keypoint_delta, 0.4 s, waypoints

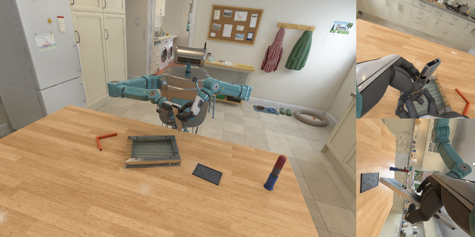R 55 492 844, 25 49 -84, 94 -32 10, 25, tips 16 19 107, 16 74 108, 6 44 74. L 50 434 824, -78 60 18, -11 -42 90, 8, tips 15 -34 124, 24 -57 125, 6 -58 125. Base. Camera 1501, 5 48 87, 99 -10 0

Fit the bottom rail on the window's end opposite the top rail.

R500500500508497501491503499t501506500i501491500m500500501 L500500500501503493499496508t503481494i499510496m500508496 B500500500
